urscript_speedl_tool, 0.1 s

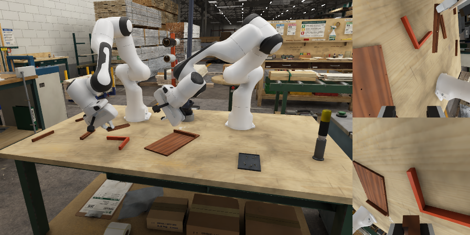R -349 425 1146, 56 83 7, -78 49 40, 16. L -83 357 1143, -62 70 37, -50 -71 50, 36. Camera 538, -1 31 95, 100 2 0

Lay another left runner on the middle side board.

speedl(in_tool([-0.051, -0.181, 0.107, 0.47, 0.06, 0.16]), a=5) # right
rq_move(255) # right
speedl(in_tool([0.000, 0.000, 0.000, 0.00, 0.00, 0.00]), a=5) # left
rq_move(141) # left
